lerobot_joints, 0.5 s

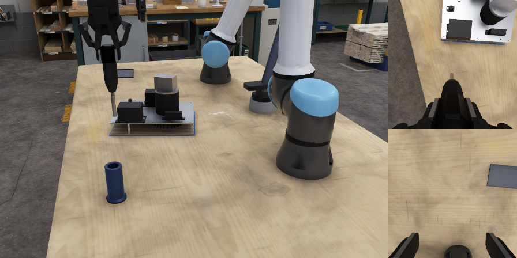R joints -18 -24 116 91 90 -18, 398 -390 301, -2 -1 -100, 0 -100 1, 85. L joints 6 4 93 96 89 -94, 554 227 297, -1 -1 -100, -98 18 1, 34. Camera 562 1199 510, -22 -88 -41, -97 24 0
{"right_j1.pos": -18.2, "right_j2.pos": -24.4, "right_j3.pos": 115.6, "right_j4.pos": 90.9, "right_j5.pos": 90.2, "right_j6.pos": -18.0, "right_grip.pos": 100, "left_j1.pos": 6.4, "left_j2.pos": 3.9, "left_j3.pos": 93.2, "left_j4.pos": 95.7, "left_j5.pos": 89.1, "left_j6.pos": -93.8, "left_grip.pos": 40}

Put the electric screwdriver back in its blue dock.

{"right_j1.pos": -18.1, "right_j2.pos": -24.4, "right_j3.pos": 115.6, "right_j4.pos": 90.9, "right_j5.pos": 90.3, "right_j6.pos": -17.9, "right_grip.pos": 100, "left_j1.pos": -6.0, "left_j2.pos": 0.9, "left_j3.pos": 96.1, "left_j4.pos": 95.6, "left_j5.pos": 89.3, "left_j6.pos": -106.2, "left_grip.pos": 28}
